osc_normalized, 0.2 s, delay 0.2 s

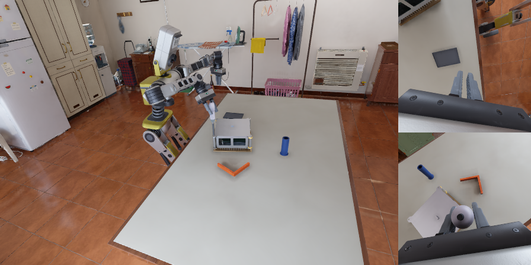R 448 -262 285, 50 -29 -81, -50 -86 0, 35. L 368 232 273, -1 0 -100, -87 50 1, 11. Base. Camera 768 -1410 873, -29 80 -52, 95 29 -9

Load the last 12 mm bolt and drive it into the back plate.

[0.003, -0.002, -0.008, 0.000, 0.000, 0.000, 0.73, 0.000, 0.000, 0.000, 0.000, 0.000, 0.000, 0.80, 0.000, 0.000, 0.000]
